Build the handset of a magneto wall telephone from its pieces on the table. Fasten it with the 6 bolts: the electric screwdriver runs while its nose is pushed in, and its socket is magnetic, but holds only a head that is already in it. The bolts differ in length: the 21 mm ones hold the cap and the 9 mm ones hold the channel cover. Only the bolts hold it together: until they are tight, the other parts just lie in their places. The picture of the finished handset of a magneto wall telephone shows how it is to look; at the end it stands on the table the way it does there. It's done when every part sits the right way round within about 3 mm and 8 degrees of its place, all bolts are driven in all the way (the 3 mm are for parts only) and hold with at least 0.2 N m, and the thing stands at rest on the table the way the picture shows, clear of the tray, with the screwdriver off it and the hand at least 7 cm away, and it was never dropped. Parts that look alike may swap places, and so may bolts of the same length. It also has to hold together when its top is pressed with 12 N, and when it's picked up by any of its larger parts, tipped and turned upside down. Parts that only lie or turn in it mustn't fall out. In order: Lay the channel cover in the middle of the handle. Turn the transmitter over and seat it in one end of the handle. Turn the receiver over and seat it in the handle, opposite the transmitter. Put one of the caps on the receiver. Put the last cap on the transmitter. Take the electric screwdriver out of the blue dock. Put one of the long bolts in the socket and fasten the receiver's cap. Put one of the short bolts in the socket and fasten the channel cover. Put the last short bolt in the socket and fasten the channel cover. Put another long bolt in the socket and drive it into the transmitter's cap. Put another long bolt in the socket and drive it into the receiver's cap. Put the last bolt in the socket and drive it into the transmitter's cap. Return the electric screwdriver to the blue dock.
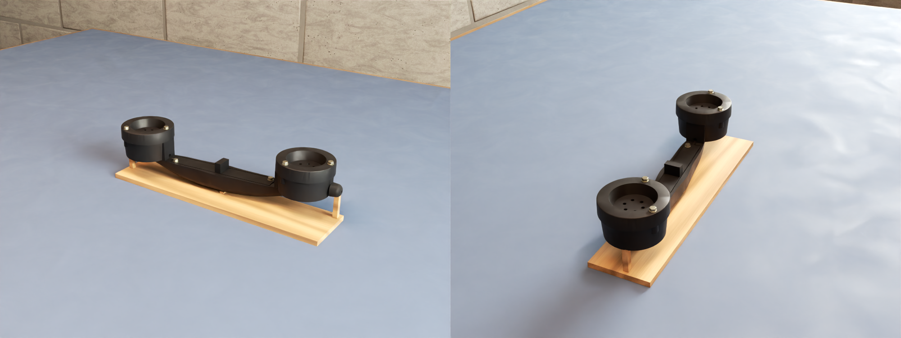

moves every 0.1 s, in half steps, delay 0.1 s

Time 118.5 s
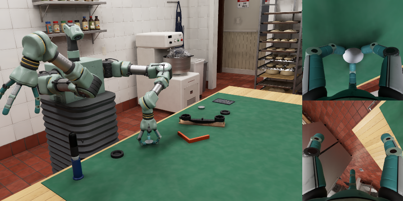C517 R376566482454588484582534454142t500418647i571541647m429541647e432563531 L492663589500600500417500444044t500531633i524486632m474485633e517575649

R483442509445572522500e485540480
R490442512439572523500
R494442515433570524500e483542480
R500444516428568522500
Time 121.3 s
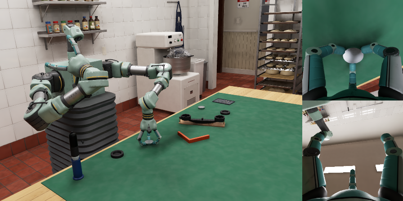C517 R411534540434470569457439433142t500418647i571541647m429541647e387584501 L492663589500600500417500444044t500531633i524486632m474485633e517575649

R529572532491546453500e462468485
R528580528480544448500e462458487
R527586520464538449500e462446489
R525584508449532453500e467432493
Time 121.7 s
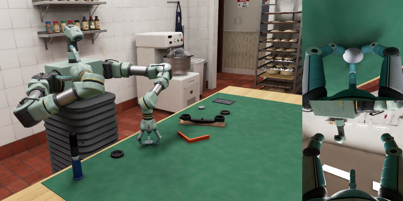C517 R416546546450487586427453450142t500418647i571541647m429541647e380579498 L492664589500600500417500444044t500531633i524486632m474485633e517576649

R521580495436524463500e473426496 Le500504498
R519568481429520472500
R518554471428518480500e484428502
R519536461429518486500
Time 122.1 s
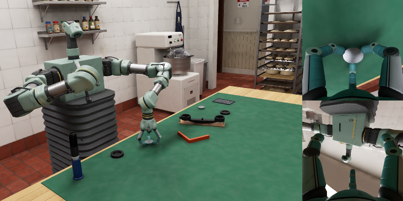C517 R421562546466526590411461477142t500418647i571541647m429541647e374567497 L492663589500600500417500444044t500531633i524486632m474485633e516575648

R515526453430520490500
R512516446432520492500
R510508440434520491500
R507500436438520493500
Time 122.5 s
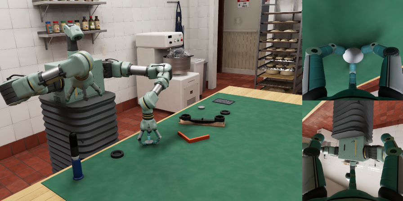C517 R424568537478562575407463503142t500418647i571541647m429541647e371556498 L492663589500600500417500444044t500531633i524486632m474485633e517576649

R504494433441520494500
R500488433445520494500
R498484434449520495500
R495478436453520495500
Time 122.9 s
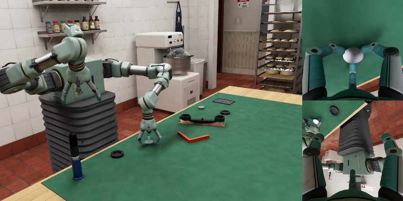C517 R425569525488585552407472525142t500418647i571541647m429541647e367545500 L492663589500600500417500444044t500531633i524486632m474485633e517576649

R493474438457518496500
R490472443459516496500
R488472447463516497500e488470514
R489472451467516497500
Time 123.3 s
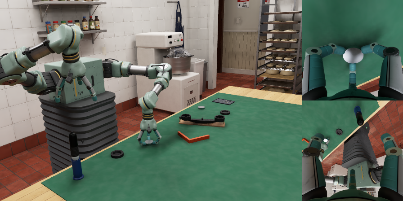C517 R425566513495595529411483541142t500418647i571541647m429541647e363537503 L492663589500600500417500444044t500531633i524486632m474485633e517576649

R488472457471514496500
R488472461473512498500
R489474469477510497500
R490478473480510499500
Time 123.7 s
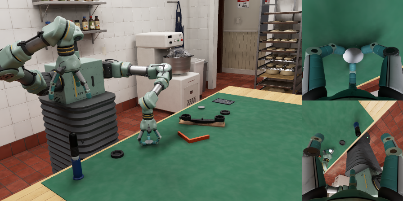C517 R423562505499599512414492551142t500418647i571541647m429541647e360533505 L492663589500600500417500444044t500531633i524486632m474485633e517576649

R491482479484508498500
R492484485488506500500
R495488491492504499500e504500499
hold
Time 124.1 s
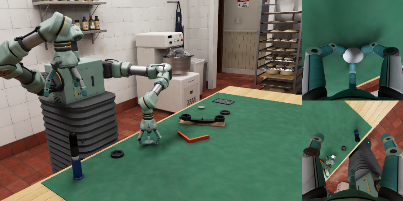C517 R421559500500600502417498556142t500418647i571541647m429541647e358530506 L492663589500600500417500444044t500531633i524486632m474485633e517576649

hold
hold
hold
hold
hold
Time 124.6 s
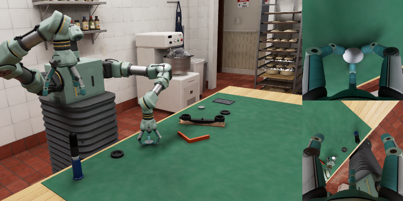C517 R421558499500600501417500556142t500418647i571541647m429541647e358530506 L492663589500600500417500444044t500531633i524486632m474485633e517576649

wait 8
R501498506504496497500t500503500i498499500m502499500 L498490502m510506496
R510504513512490488500t500510503i487492504m514492504e501514492 L500470502
R521512521521482481500t500520505i473485506m527485506 L500442502i490504496
R528518528528476472500t500531504i459477503m540477503 L500410502498498502500m510506495
R531522530532472467500t500526502i466481500m533481500 L500388500495494505500
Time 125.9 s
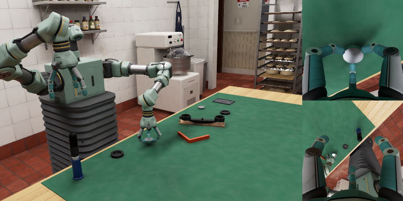C517 R424560501506599508414501551111t500432651i554531651m447531651e358532505 L492658589500600500417500444044t500531633i524486632m473485633e517574649

R533520532533472463500t500523498i472483494m528484494 L499374494488482512500i491505496
R533518532533472463500t500483495i519511495m481511495 L498372488481468519500
R533518534531474461500t500481495i530517496m471517496 L500384488476456528500
R533518534530474459500t500486496i526515498m474515498 L500398488473450534500
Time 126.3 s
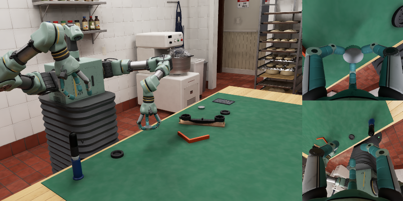C517 R430563506523593529408511537073t500446649i534520649m465520649e357544500 L492638588493599492424490436044t500531633i524486632m473485633e518564656

R533520534528474458500t500499498 L503412490473446540500
R533520532528476456500t500506500i500500499m500500499 L502416488474446542500
R533522534526478456500t500513500i487493500m513492500 L502416486476448546500e503516560
R533524534526480454500t500521499i477487498m524486498 L500416484479450548500
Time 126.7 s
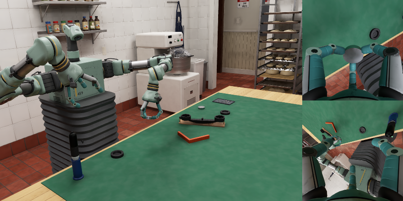C517 R436567512538579548408529527103t500441647i552530647m448530647e356556497 L492623585477593473452465420044t500531633i524486632m473485633e519565668

R533526536526480454500t500529496i465480493m535480493 L496416486481450551500
R531526534523480452500t500526495i470482491m530483491 L496416486481452553500
R531526534523482450500t500492501i510506501m489506501 L498416486484454555500i491506496
R531524532521484448500t500487503i517510505m482510505 L501416482486458559500
